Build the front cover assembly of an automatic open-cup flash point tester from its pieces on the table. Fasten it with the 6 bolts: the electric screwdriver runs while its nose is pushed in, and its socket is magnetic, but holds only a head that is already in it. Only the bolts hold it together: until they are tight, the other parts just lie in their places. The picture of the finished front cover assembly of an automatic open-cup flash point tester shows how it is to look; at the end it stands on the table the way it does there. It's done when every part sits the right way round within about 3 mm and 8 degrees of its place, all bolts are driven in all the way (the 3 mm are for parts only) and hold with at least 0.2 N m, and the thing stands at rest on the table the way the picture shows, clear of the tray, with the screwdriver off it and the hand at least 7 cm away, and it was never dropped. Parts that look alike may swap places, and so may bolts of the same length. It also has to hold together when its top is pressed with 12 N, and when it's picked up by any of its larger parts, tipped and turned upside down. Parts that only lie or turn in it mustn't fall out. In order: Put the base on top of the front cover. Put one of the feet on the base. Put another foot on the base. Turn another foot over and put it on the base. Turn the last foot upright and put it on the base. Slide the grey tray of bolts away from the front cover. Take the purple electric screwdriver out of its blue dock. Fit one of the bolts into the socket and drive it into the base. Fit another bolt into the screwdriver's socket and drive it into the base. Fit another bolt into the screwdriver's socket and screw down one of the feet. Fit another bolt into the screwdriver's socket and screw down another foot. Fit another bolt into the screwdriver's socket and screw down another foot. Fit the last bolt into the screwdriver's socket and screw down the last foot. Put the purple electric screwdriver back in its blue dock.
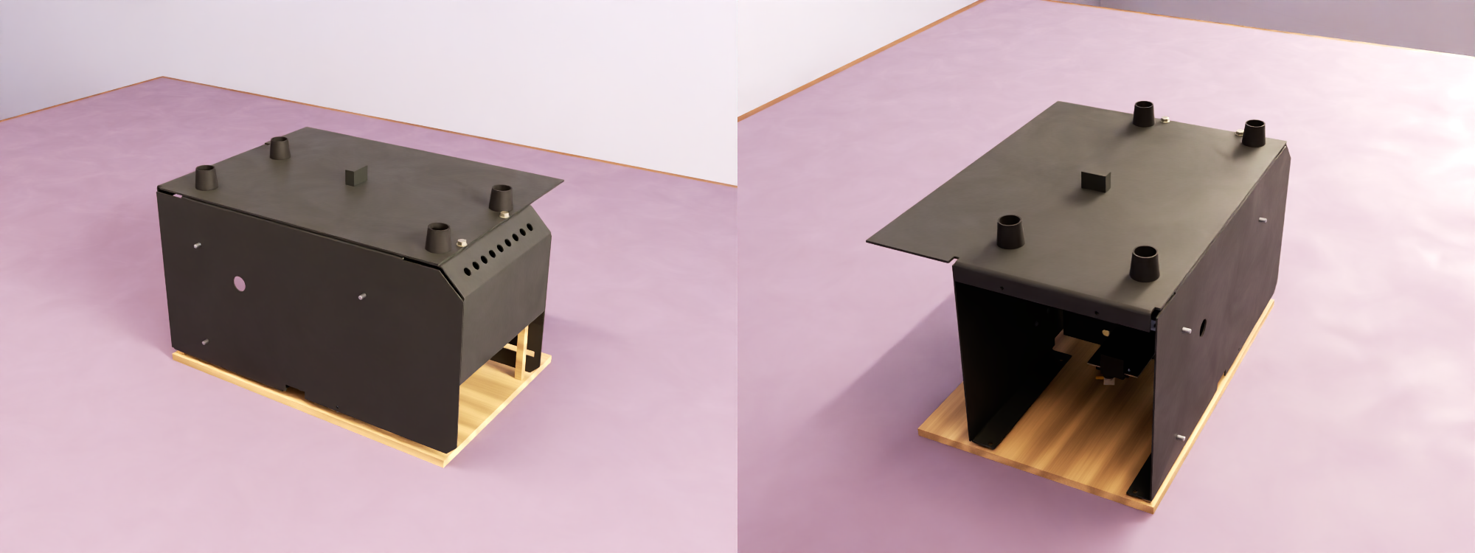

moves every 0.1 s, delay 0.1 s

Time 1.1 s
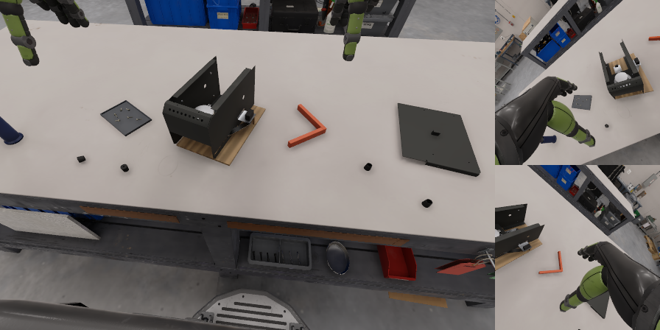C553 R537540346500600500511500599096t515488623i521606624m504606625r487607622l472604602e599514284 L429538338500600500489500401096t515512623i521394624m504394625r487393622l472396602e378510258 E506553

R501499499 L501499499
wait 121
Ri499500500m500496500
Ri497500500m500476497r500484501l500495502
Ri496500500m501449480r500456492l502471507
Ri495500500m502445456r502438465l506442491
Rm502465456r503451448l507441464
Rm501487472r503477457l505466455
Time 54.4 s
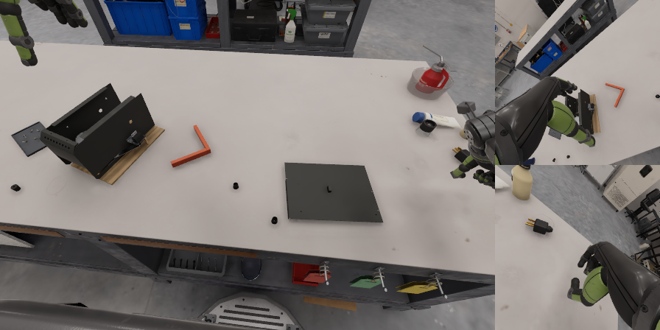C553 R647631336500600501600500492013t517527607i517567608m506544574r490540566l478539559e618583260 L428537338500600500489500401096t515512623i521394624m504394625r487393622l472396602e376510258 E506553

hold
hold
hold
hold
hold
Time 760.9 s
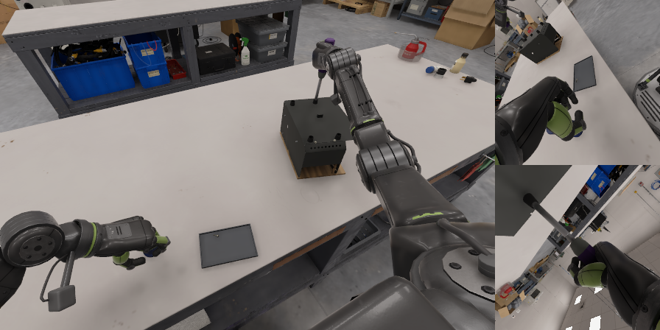C546 R572576449566510574426526563000t535564603i520539566m505537567r491532564l477535563e567582327 L444627301503600502415504447006t518468607i518438608m506457574r490460566l479461560e383596227 E474546

Rr498510488
hold
hold
R499498499
R499499501i500508491
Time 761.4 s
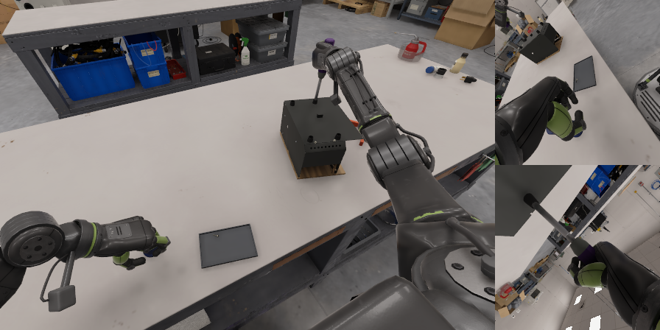C546 R572576449566510574426526563000t535564603i520539566m505537567r491532564l477535563e571579327 L444627301503600502415504447006t518468607i518438608m506457574r490460566l479461560e383596227 E474546

R499499500
R500499498
R501500497
R503500496
R503500496
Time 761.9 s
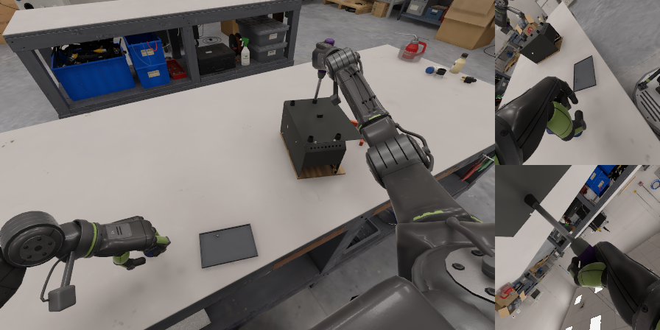C546 R573576450566510574426525563000t535564603i520539566m505537567r491532564l477535563e572579327 L445627302503600502415504447006t518468607i518438608m506457574r490460566l479461560e383596228 E474546

R502499497
R500499498
R497499499
R496499500i501507491
R495499499
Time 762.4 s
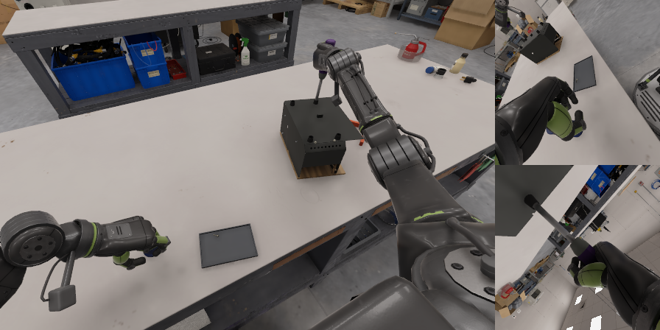C546 R573577450566510574426526563000t535564603i520539566m505537567r491532564l477535563e571579327 L444627302503600502415504447006t518468607i518438608m506457574r490460566l479461560e383596228 E474546

hold
R499499498
R501499499
R502499500
R503499500
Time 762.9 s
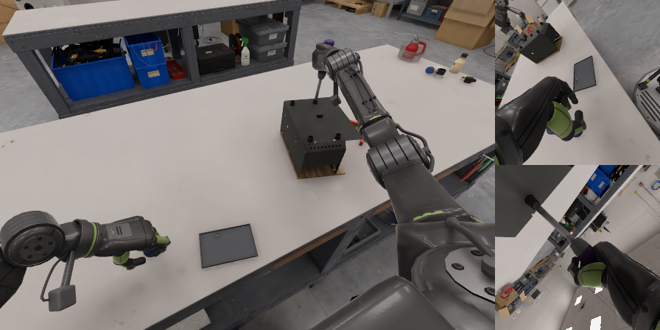C546 R573577450566510574426526562000t535564603i520539566m505537567r491532564l477535563e571579328 L444627302503600502415504447006t518468607i518438608m506457574r490460566l479461560e383596228 E474546

R502498500
R501498499
R499498498r499511488
R498498496
R498498495
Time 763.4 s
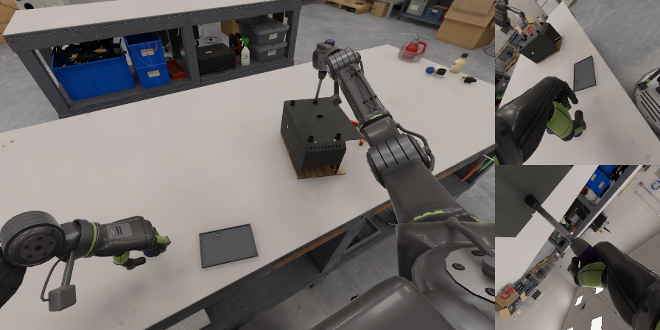C546 R573577449566511574426526562000t535564603i520539566m505537567r491532564l477535563e572579327 L444627302503600502415504447006t518468607i518438608m506457574r490460566l479461560e383596228 E474546

hold
R499499498
R500499500l501504482
R500499502i501508491
R499499502
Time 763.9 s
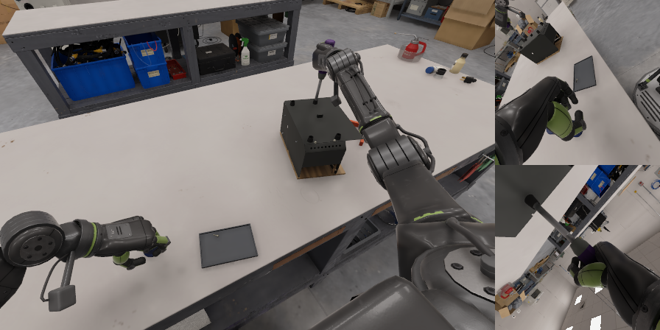C546 R573577450566510574426525563000t535564603i520539566m505537567r491532564l477535563e571579328 L444627302503600502415504447006t518468607i518438608m506457574r490460566l479461560e383596228 E474546

R499499501
R499499499
R500499497
hold
hold
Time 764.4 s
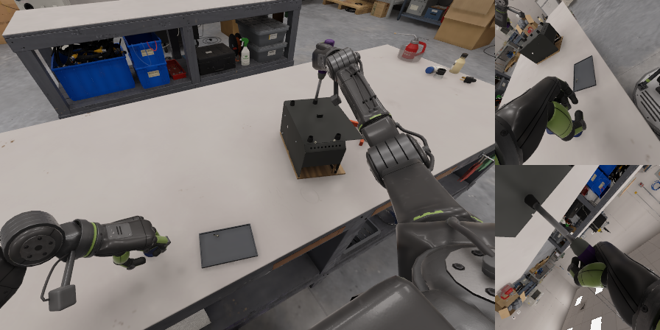C546 R573577450566511574426526562000t535564603i520539566m505537567r491532564l477535563e571579328 L444627302503600502415504447006t518468607i518438608m506457574r490460566l479461560e383596228 E474546

R500499498
hold
Re506495500
hold
hold
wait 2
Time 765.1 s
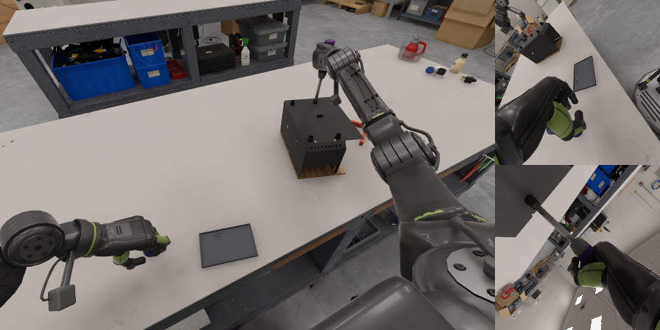C546 R573576450566511574426526562000t535564603i520539566m505537567r491532564l477535563e573577328 L444627302503600502415504447006t518468607i518438608m506457574r490460566l479461560e383596228 E474546

R500501498
R500502499
R501502499
R501502499
R501503500
Ri500508491
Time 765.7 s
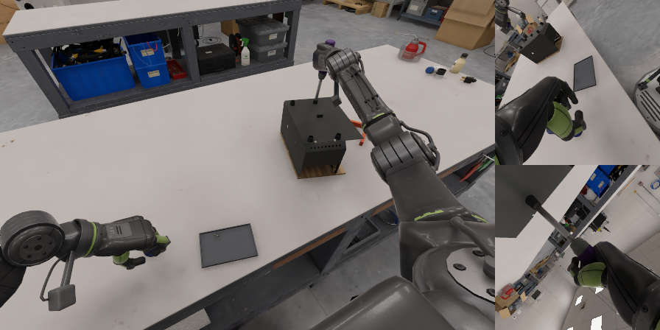C546 R573577450566511574426525562000t535564603i520539566m505537567r491532564l477535563e573577328 L444627302503600502415504447006t518468607i518438608m506457574r490460566l479461560e383596228 E474546

R500503499
R501504499l502504482
hold
hold
R500504499l500506481
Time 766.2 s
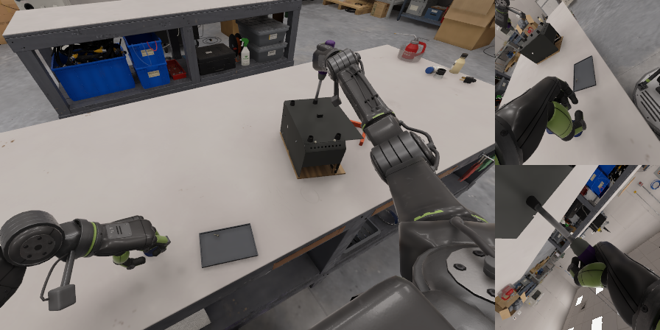C546 R573577450566511574426525562000t535564603i520539566m505537567r491532564l477535563e573577328 L444627302503600502415504447006t518468607i518438608m506457574r490460566l479461560e383596228 E474546

R500504499l500506482
Rl500506481
Rm500509491l501506482
R501504499r498510488l500506481
Rl501506482
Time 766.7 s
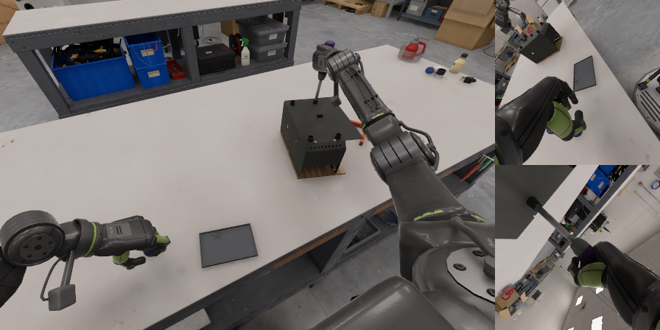C546 R573578450566511574426525562000t535564603i520539566m506537567r491532564l477535563e573577328 L444627302503600502415504447006t518468607i518438608m506457574r490460566l479461560e383596228 E474546

R501504499l500506481
Ri501508491l501506482
R500504499m499509491l500506481
Rl501506482
R500505499l500506481
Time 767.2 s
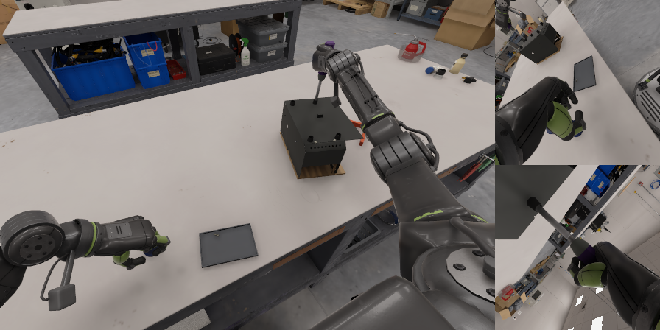C546 R573578450566511574426525562000t535564603i520539566m505537567r490532564l476535563e573577328 L444627302503600502415504447006t518468607i518438608m506457574r490460566l479461560e383596228 E474546

Rl501506482
R501504499l500506481
Rl501506482
Rl500506481
Rl501506482
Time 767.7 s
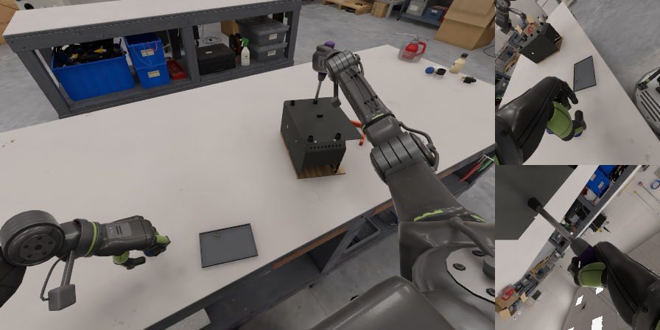C546 R573578450566511574426525562000t535564603i520539566m505537567r490532564l477535563e573578328 L444627302503600502415504447006t518468607i518438608m506457574r490460566l479461560e383596228 E474546

Rl501506481
R500504499m500509490l501506482
Rl500506481
Rr499511489l501506482
R501504499l500506481
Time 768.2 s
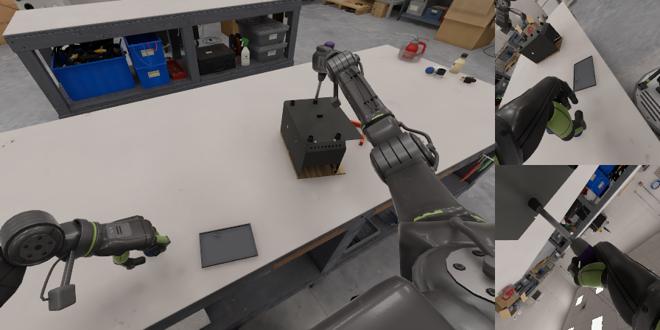C546 R573578450566511574426525562000t535564603i520539566m505537567r490532564l477535563e573578328 L444627302503600502415504447006t518468607i518438608m506457574r490460566l479461560e383596228 E474546

Rl501506482
R501505499l500506481
Rl501506482
R500504499l500506481
Ri501508492l501506482
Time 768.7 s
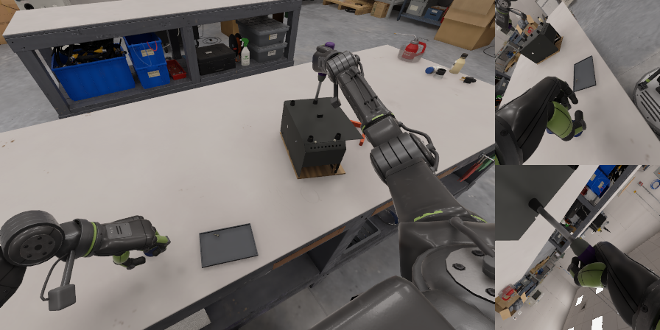C546 R573579450566511574426525562000t535564603i520539566m505537567r491532564l477535563e573578328 L444627302503600502415504447006t518468607i518438608m506457574r490460566l479461560e383596228 E474546

Rl500506481
Rl501506482
R500504499r499510488l500506481
Rm500509490l501506482
Rl500506481
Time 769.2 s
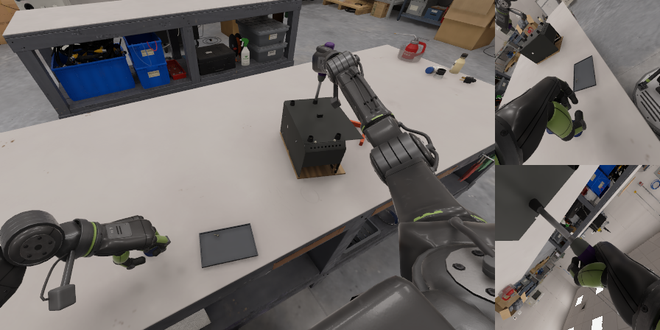C546 R573579450566511574426525562000t535564603i520539567m505537567r491532564l477535563e573578328 L444627302503600502415504447006t518468607i518438608m506457574r490460566l479461560e383596228 E474546

Ri501508491l501506482
Rl500506481
R501504499l501506482
Rl500506481
Rl501506482
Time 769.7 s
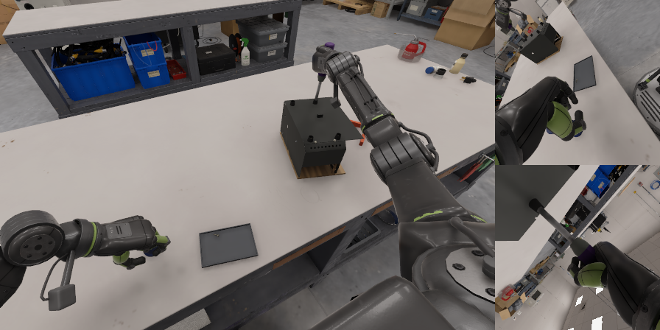C546 R573579450566511574426525562000t535564603i520539567m506537567r491532564l477535563e573578328 L444627302503600502415504447006t518468607i518438608m506457574r490460566l479461560e383596228 E474546

Rl501506481e504498499
Rl501506482
Rl500506481
Rl501506482
Rl500506481
